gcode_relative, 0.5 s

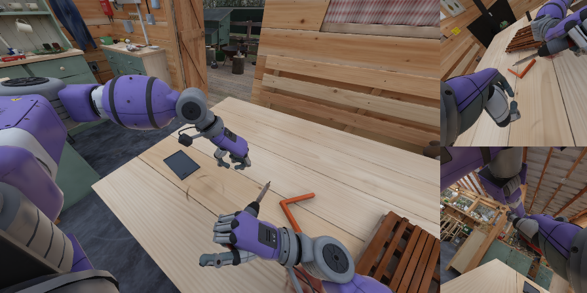R 234 122 144, -34 78 -53, -16 50 85, 0, tips 67 94 80, 21 33 67, 5 33 68, -11 32 65. L 419 184 143, 0 1 -100, -47 88 1, 4, tips 18 -33 106, 18 -61 108, 6 -44 74, -10 -40 66. Base. Head 36 43. Camera 169 48 503, 59 42 -69, 58 -81 0

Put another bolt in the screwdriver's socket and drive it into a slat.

T1 G91 G1 X16.9 Y-106.4 Z41.9 A4.2 B18.7 C-11.7 S0.0
T2 G91 G1 X-0.3 Y-0.7 Z-0.3 A0.0 B0.0 C0.0 S3.7
